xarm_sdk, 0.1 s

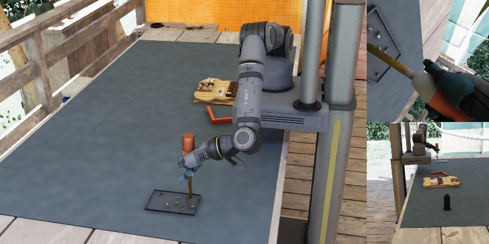R 277 458 136, 71 -59 -39, 61 79 -9, 0, tips 58 79 65, 17 26 69, 4 21 57. Base. Camera -47 1532 831, 25 -85 -46, -97 -26 -4
arm.set_servo_cartesian([277.3, 458.5, 136.1, -167.4, 66.6, 153.7])
arm.set_gripper_position(0)
arm.move_thumb(57.7, 79.0, 65.5)
arm.move_index(17.2, 26.5, 69.1)
arm.move_middle(3.9, 21.1, 56.8)
base.move(0.0, 0.0, 0.0)

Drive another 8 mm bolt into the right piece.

arm.set_servo_cartesian([307.2, 443.5, 131.4, -167.4, 66.2, 153.6])
arm.move_thumb(54.3, 79.8, 67.5)
arm.move_index(17.4, 25.6, 61.7)
arm.move_middle(4.6, 24.7, 50.7)
base.move(0.1, -0.1, 0.0)
